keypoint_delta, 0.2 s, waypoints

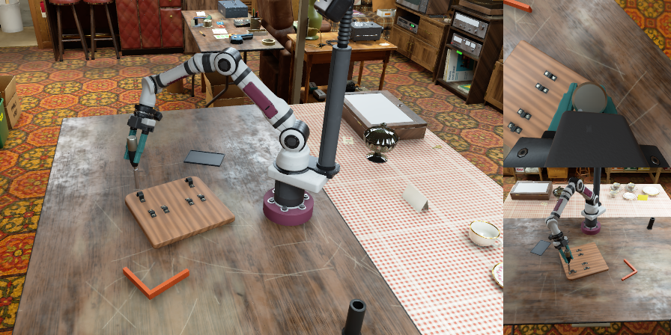R -367 756 1271, -26 87 -43, -86 0 52, 32. Camera 932, 2 52 85, 100 -3 0

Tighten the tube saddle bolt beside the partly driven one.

R501509502470498514525498482
